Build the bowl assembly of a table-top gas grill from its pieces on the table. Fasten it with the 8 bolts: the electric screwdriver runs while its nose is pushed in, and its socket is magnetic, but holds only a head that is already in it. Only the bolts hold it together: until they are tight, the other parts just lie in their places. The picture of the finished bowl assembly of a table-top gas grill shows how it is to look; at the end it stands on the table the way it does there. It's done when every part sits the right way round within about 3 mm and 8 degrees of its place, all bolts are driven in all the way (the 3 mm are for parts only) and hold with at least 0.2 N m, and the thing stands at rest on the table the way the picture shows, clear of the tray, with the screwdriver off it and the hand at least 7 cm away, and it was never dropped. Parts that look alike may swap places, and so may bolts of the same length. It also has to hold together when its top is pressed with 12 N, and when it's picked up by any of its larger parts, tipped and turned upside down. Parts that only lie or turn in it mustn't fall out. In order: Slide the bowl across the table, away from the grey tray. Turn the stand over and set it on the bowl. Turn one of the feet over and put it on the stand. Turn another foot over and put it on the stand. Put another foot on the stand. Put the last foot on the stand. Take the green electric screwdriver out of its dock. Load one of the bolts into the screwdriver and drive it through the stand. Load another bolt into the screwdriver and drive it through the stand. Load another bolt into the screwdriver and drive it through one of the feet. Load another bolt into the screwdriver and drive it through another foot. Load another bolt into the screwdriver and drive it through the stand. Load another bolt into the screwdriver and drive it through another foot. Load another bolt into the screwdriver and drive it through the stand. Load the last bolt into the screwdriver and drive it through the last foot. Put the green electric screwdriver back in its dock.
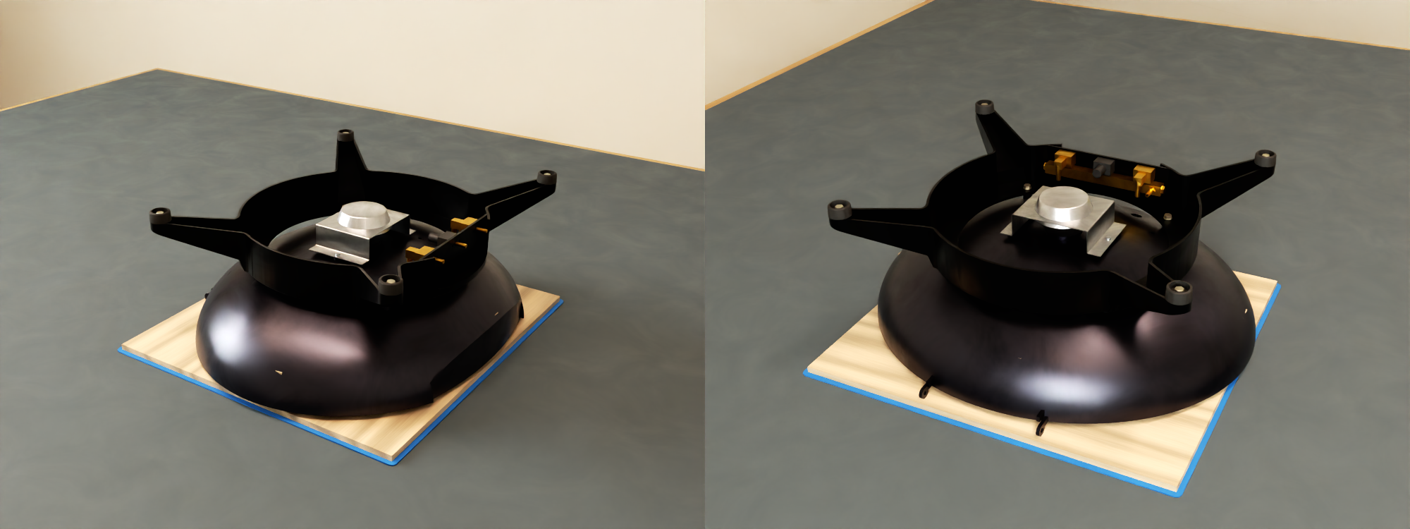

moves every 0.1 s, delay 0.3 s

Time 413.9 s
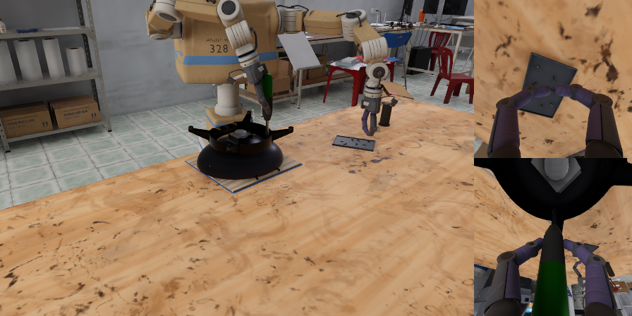C526 R521589516538593495515499599026t500479645i500521645e446514547 L617626551501600499498500400006t500512630i500489630e607535601

hold
hold
hold
hold
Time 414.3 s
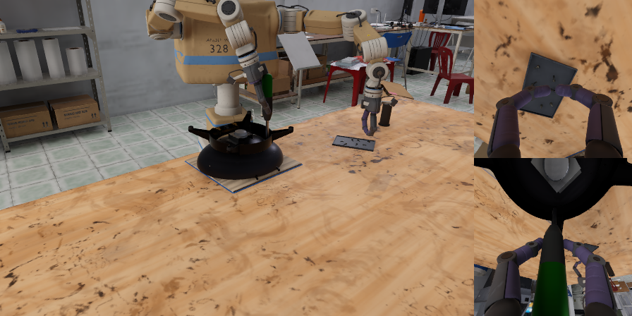C526 R521589516538592495515499599026t500479645i500521645e445514547 L617626551501600499498499400006t500512630i500489630e607535601

hold
hold
hold
hold
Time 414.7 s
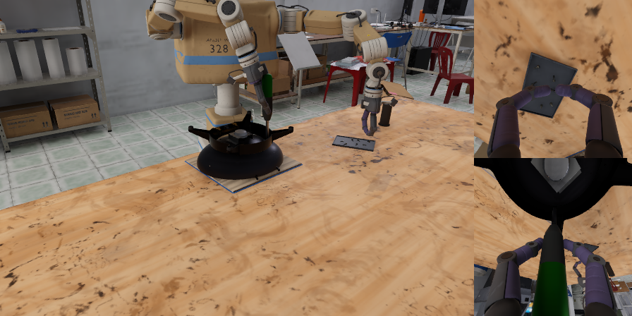C526 R521589516538592495515499599026t500479645i500521645e445514547 L617626551501600499498499400006t500512630i500489630e607535601

hold
hold
hold
hold
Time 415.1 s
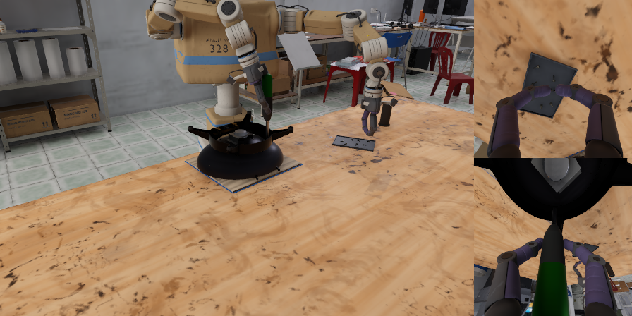C526 R521589516538593495515499599026t500479645i500521645e445514547 L617626551501600499498499400006t500512630i500489630e607535601

hold
hold
hold
hold
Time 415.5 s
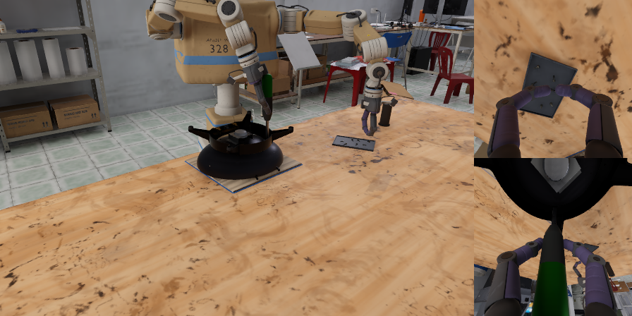C526 R521589516538593495515499599026t500479645i500521646e445514547 L617626551501600499498499400006t500512630i500489630e607535601

hold
hold
hold
hold
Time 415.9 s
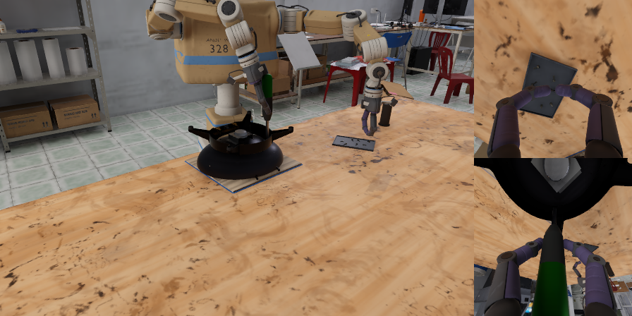C526 R521589516538593495515499599026t500479645i500521646e445514547 L617626551501600499498500400006t500512630i500489630e607535601

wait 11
Rt500522491i500469486
R496500502t500516495i500478492
R496499502t500511497i500483495
R495499502t500509497i500487496
R494500502t500507498i500490498
R494501502t500506498i500492498
R494501502t500505499i500494499
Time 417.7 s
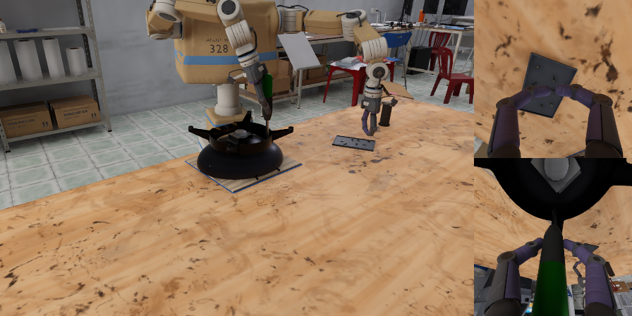C526 R521589516537593495515499599027t500478646i500521646e446514548 L617626551501600499498500400006t500512630i500489630e607535601

Rt500504499i500495499
R495501502
Rt500504499i500496499
hold
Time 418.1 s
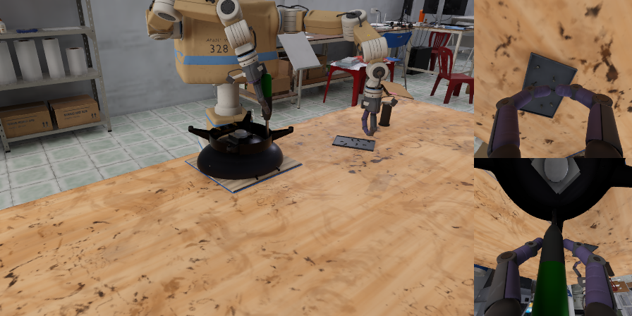C526 R520589517538593495515499599029t500477646i500522646e445513547 L617626551501600499498500400006t500512630i500489630e608535601

Rt500503499i500497499
hold
hold
hold
hold
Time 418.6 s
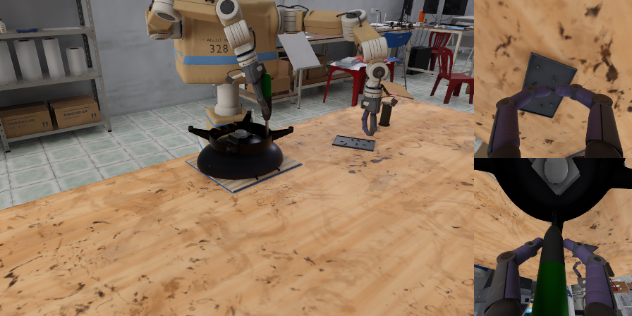C526 R520589517537593495515499599030t500477646i500523647e444513547 L617626551501600499498499400006t500512630i500489630e608535601

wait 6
R496501501
hold
hold
R497500502
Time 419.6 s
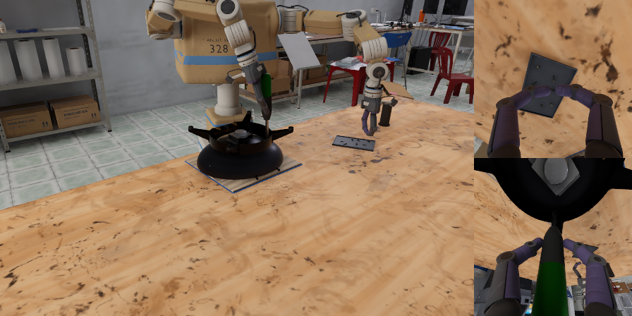C526 R520589517537593495515499599030t500476646i500523647e445513547 L617626551501600499498500400006t500512630i500489630e608535601

hold
hold
hold
hold
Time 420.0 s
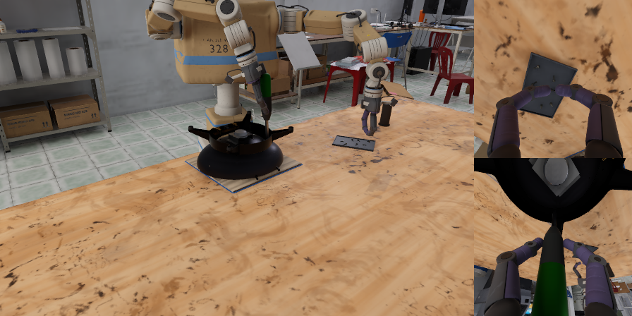C526 R519589517537593495515499599031t500477646i500523647e445513547 L617626551501600499498499400006t500512630i500489630e608535601

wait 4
Rt500504499i500495499
Rt500512496i500483495
Rt500522491i500470487
Rt500529486i500460478
Ri500461479
hold
Rt500528487
hold
hold
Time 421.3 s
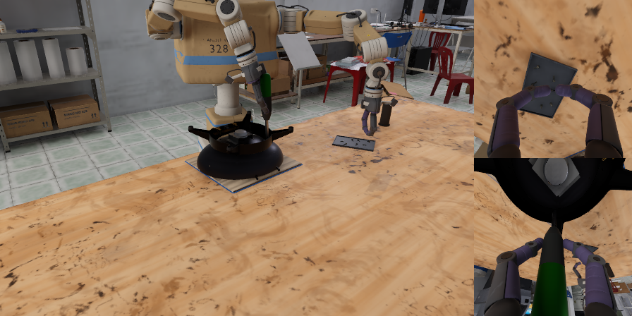C526 R519589517537593495515499599027t500478646i500522646e444513547 L617627551501600499498500400006t500512630i500489630e608535601

hold
hold
hold
hold
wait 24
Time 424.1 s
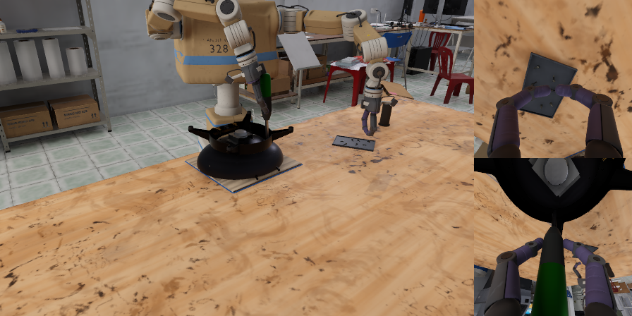C526 R519589517537593495515499599027t500478646i500522646e444513547 L617626551501600499498500400006t500512630i500489630e608535601

hold
hold
hold
hold
hold
hold
hold
hold
hold
hold
hold
hold
hold
Ri500461479
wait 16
L498500502
L499504501
R498499502 L499510501
R498498502 L498515501
R499497501 L498518501
R499495501 L498517501
R498493502 L498513501
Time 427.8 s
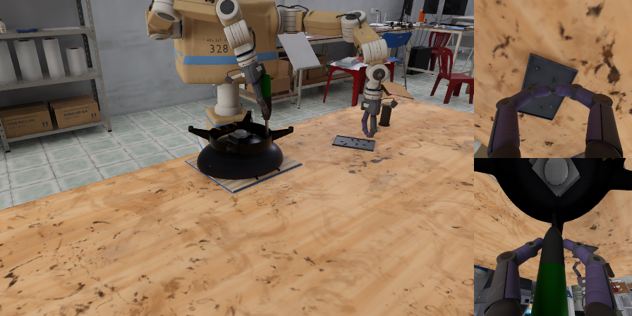C526 R519589517537593495515499599027t500478646i500522646e444513547 L617629551501600500498500400006t500512630i500489630e607537600

R498487502 L498508501
R498481502 L499503501
R498473501 L499501501
R498467502 L499501502
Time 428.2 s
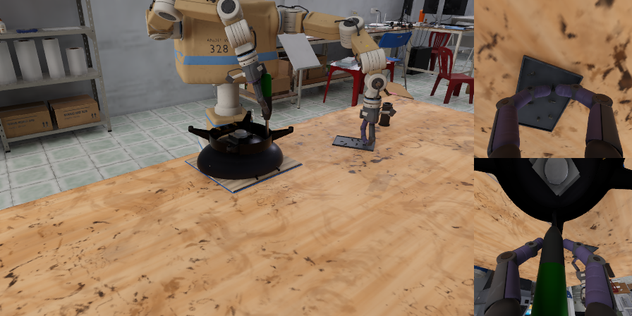C526 R520589516536593495515499599027t500478646i500522646e445513548 L617636550501600500498500400006t500512630i500489630e605542599

R498462502
R499464502
R498470501
R498478501
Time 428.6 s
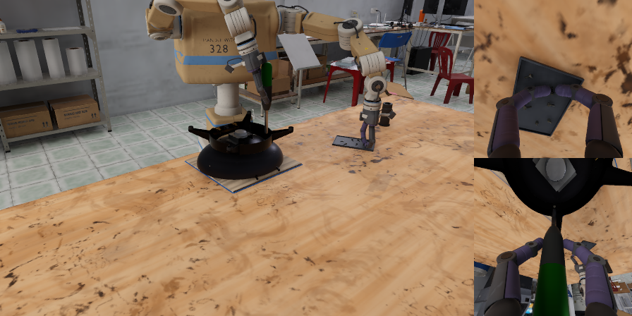C526 R519579517536593495515499599027t500478646i500522646e446508550 L617638550501600499498499400006t500512630i500489630e604543598

hold
R498495501t500527488 Li500500501
hold
hold
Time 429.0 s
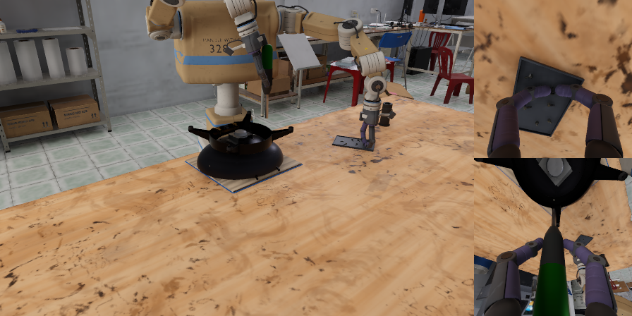C526 R519567517536593495515499599027t500478646i500522646e448502554 L617638550501600499498499400006t500512630i500489630e604543598

hold
hold
hold
Li500499501
hold
Lt500500501
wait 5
L498499502
L498497502i500499501
L498497503
hold
L498498503t500500499
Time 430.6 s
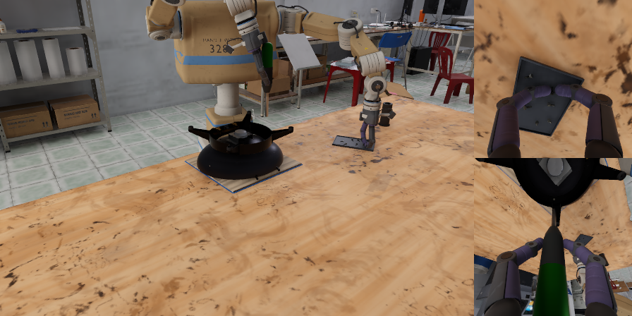C526 R519567517536593495515499599027t500478646i500522646e448501554 L617638550501600499498499400006t500511630i500489631e604543598

L498500503i500500499
hold
hold
hold
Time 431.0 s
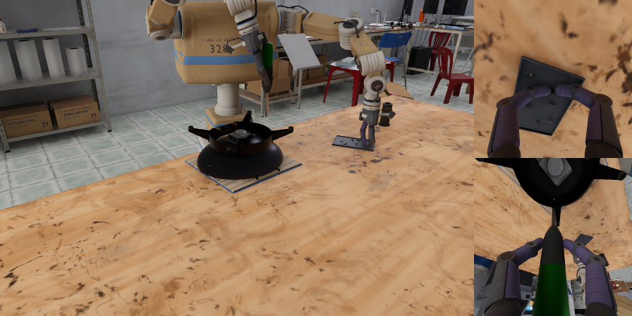C526 R519567517536593495515499599027t500478646i500522646e448501554 L617638550501600499498500400006t500512630i500489631e605543599

Li500500501
Lt500500501
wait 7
Li500499501
Ri500460478
Lt500501501
Lt500498501i500502501
Lt500495500i500505500
hold
Lt500496500i500505500
Lt500499499i500503498
Lt500498498i500505497
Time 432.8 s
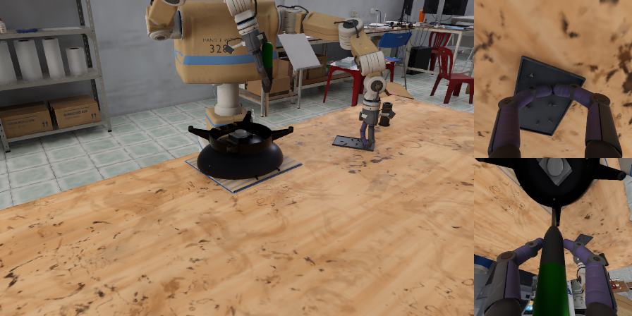C526 R519567517536593495515499599027t500478646i500522646e448501554 L617638551501600499498499400000t500508630i500492630e605543599

Lt500497498i500506497
Li500506497
Lt500496498i500507497
Li500507496
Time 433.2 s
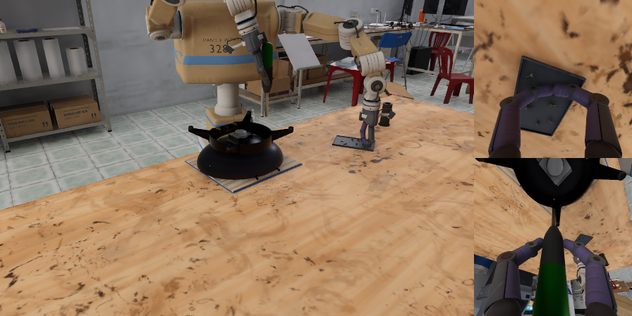C526 R519567517536593495515499599027t500478646i500522646e448501554 L617638551501600500498500400000t500507630i500493630e605543599

Lt500495497i500508496
Li500509495
Lt500494496
Li500510494
Lt500493496i500511494
